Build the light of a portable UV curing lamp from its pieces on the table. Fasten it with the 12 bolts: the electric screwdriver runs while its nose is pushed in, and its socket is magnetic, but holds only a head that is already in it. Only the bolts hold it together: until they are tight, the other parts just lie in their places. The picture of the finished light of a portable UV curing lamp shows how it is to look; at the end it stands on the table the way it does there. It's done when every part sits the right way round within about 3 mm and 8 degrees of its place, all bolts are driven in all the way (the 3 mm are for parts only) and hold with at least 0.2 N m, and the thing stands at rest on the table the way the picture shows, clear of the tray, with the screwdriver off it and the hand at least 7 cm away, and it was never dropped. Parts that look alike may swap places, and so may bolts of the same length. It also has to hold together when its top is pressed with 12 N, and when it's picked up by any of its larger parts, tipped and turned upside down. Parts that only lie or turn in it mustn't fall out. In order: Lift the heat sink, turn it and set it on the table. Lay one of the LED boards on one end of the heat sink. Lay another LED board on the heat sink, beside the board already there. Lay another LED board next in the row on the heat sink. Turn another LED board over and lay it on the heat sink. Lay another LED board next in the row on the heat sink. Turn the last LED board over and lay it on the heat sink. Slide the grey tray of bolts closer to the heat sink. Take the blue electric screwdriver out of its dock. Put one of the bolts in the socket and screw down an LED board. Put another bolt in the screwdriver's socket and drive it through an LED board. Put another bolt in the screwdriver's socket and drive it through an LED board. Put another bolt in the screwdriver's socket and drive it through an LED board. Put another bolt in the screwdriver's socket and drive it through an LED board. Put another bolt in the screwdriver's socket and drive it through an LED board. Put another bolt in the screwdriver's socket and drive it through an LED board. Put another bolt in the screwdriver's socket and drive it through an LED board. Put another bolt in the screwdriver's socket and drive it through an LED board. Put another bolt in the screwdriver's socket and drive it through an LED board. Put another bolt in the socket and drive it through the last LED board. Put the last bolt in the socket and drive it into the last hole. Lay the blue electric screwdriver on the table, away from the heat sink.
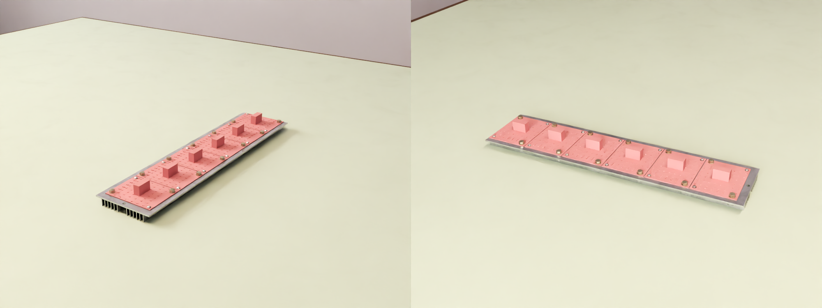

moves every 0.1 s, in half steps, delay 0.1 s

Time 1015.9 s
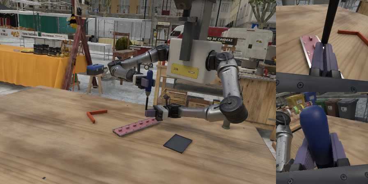C517 R522562495549497413413500451031e464566610 L520606500405502468468500595003e617577461

hold
L501500498
hold
R500502500
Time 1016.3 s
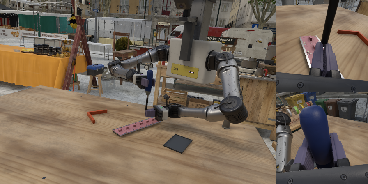C517 R522562495549498413413500451031e464566610 L520606500405502468468500595003e617577461

hold
hold
hold
hold
hold
R500500500
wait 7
L500498500500500500514
L500498500500500500511
hold
hold
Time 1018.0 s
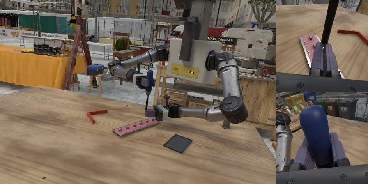C517 R522562495549498413413500451031e464566610 L520606500405502468468500595002e617577461

hold
hold
hold
hold
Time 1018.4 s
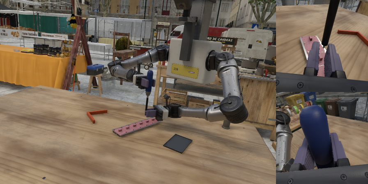C517 R522562495549498413413500451031e464566610 L520606500405502468468500595013e617576461

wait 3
L506502501501500498500
L515502506501504494500
R504504505 L532504512501508489500
R511510513 L549506519501512485500
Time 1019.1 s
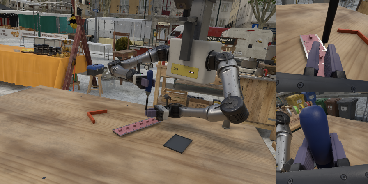C517 R522562495549498413413500451031e464566610 L521606500405504469469500595013e619576461

R524520524 L565516532502518479500
R533530535 L573526545504524475500e542476484
R541538542 L578530550503526472500
R546540542 L581530549504524471500
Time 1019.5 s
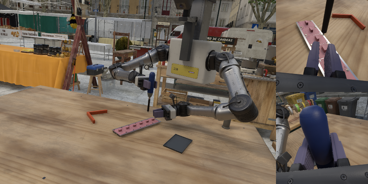C517 R526566500549498413413500451031e467573613 L534609507403518481481502598013e627572458

R548540543e546578537 L578528545503524472500
R548540543 L572526544504522475500
R546538542 L554520535503518481500
R542536540e548558538 L536516526502512488500
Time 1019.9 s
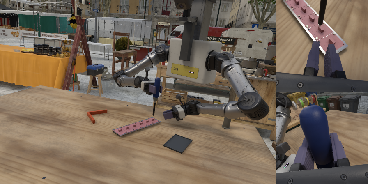C517 R535575509549498413413500451031e475588621 L550615516407537498498502600013e636568456

R533528533 L519508512501508494500
R523520521
R511508510
hold
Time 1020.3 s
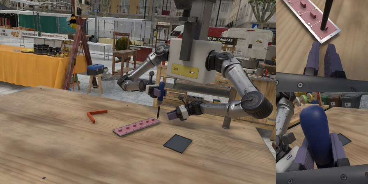C517 R543581516549498413413500451031e483598628 L555617520409542504505500600013e638567455

R498500499
hold
hold
hold
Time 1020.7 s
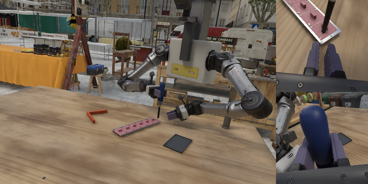C517 R543581516549498413413500451031e484598628 L555617520409542504505500600013e638567455

R500498500
hold
hold
hold
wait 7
